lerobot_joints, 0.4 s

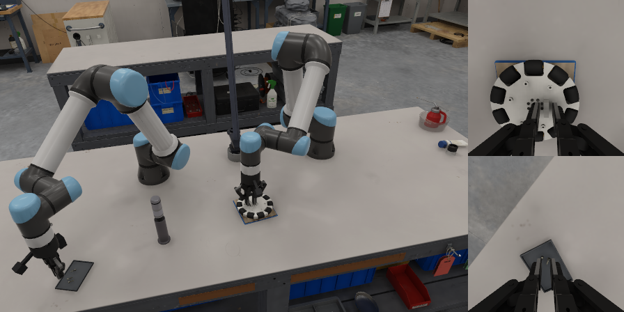R joints -41 26 100 127 91 7, 603 -716 75, 0 -1 -100, -75 -67 1, 13. L joints 39 21 112 133 90 46, 394 -27 55, 0 -1 -100, 12 -99 1, 20. Camera 1388 -263 958, -82 14 -56, 20 98 -4
{"right_j1.pos": -40.9, "right_j2.pos": 25.8, "right_j3.pos": 100.3, "right_j4.pos": 126.5, "right_j5.pos": 90.5, "right_j6.pos": 7.3, "right_grip.pos": 16, "left_j1.pos": 39.4, "left_j2.pos": 20.9, "left_j3.pos": 111.8, "left_j4.pos": 133.1, "left_j5.pos": 90.1, "left_j6.pos": 46.5, "left_grip.pos": 23}

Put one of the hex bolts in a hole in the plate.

{"right_j1.pos": -40.3, "right_j2.pos": 23.2, "right_j3.pos": 105.9, "right_j4.pos": 132.0, "right_j5.pos": 92.9, "right_j6.pos": 21.4, "right_grip.pos": 16, "left_j1.pos": 36.0, "left_j2.pos": 13.8, "left_j3.pos": 114.0, "left_j4.pos": 128.1, "left_j5.pos": 90.2, "left_j6.pos": 42.5, "left_grip.pos": 23}
